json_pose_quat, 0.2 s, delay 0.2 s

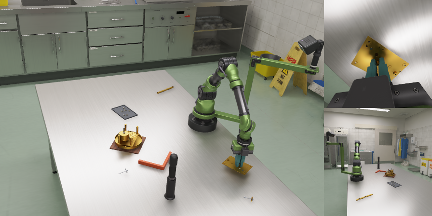R 335 272 48, 0 0 -100, 47 -88 0, 9. Camera 1715 333 1079, -82 -28 -50, -36 93 7
{"arm": {"position": [0.335, 0.272, 0.048], "rotation": [0.002, -0.971, -0.240, -0.001], "gripper": 0.009}}

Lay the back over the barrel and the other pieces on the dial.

{"arm": {"position": [0.365, 0.195, 0.065], "rotation": [0.000, -0.987, -0.162, -0.001], "gripper": 0.006}}
